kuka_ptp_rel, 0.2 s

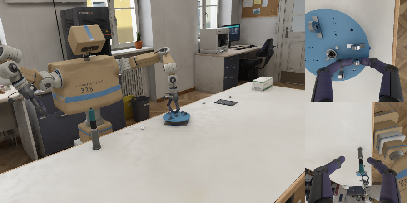R joints 162 61 -140 95 -85 49 -46, 350 -398 276, 10 43 -90, -97 25 1, 56, tips 0 -36 146, 0 36 146. L joints 116 57 -127 103 -69 9 125, 376 409 38, 0 -3 -100, -99 15 -1, 15, tips 0 18 130, 0 -14 130. Torso joints 402. Base. Camera 1520 -700 643, -74 60 -31, 65 76 -7

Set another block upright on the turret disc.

R: GRIP(56.3)
L: GRIP(24.9)
L: SET_thumb({thumb_x 0.0, thumb_y 4.1, thumb_z 0.2})
L: SET_index({index_x 0.0, index_y -5.5, index_z -0.3})
